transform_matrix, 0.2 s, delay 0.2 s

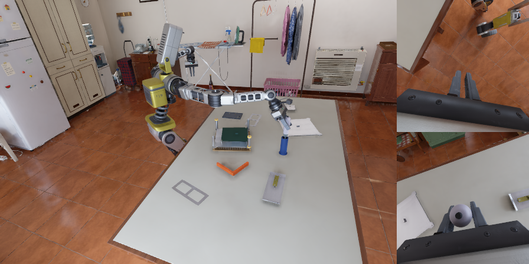R 411 -778 193, 28 -50 -82, -86 -50 0, 35. L 369 232 272, -1 0 -100, -87 50 1, 11. Base. Camera -535 -1507 873, 39 76 -52, 86 -51 -9
right matrix: 0.413 -0.865 0.285 0.411 -0.709 -0.502 -0.495 -0.778 0.571 0.003 -0.821 0.193; gripper: 0.035
left matrix: -0.497 -0.868 -0.005 0.369 -0.868 0.497 0.001 0.232 0.001 0.005 -1.000 0.272; gripper: 0.011
base: 0.000 0.000 0.000

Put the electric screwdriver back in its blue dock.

right matrix: 0.413 -0.865 0.284 0.410 -0.709 -0.502 -0.496 -0.777 0.571 0.003 -0.821 0.178; gripper: 0.015
